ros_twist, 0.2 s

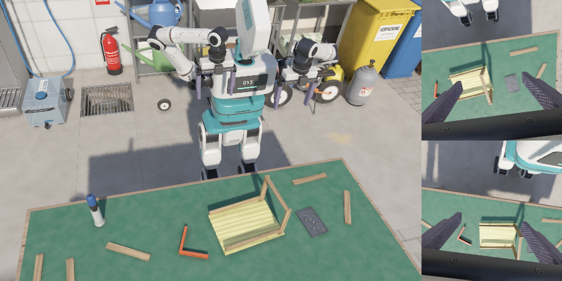R 302 -211 555, 1 0 -100, 0 100 0, 128. L 428 85 553, 0 0 -100, 0 100 0, 128. Base. Camera 1374 -527 1395, -68 20 -71, 24 97 4

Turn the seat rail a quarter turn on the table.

right_twist: {linear: {x: 0.001, y: 0.002, z: -0.001}, angular: {x: 0.00, y: 0.00, z: 0.00}}
right_gripper: {position: 0.128}
left_twist: {linear: {x: -0.002, y: 0.003, z: 0.000}, angular: {x: 0.00, y: 0.00, z: 0.00}}
left_gripper: {position: 0.128}
cmd_vel: {linear: {x: 0.217, y: 0.000}, angular: {z: 0.02}}
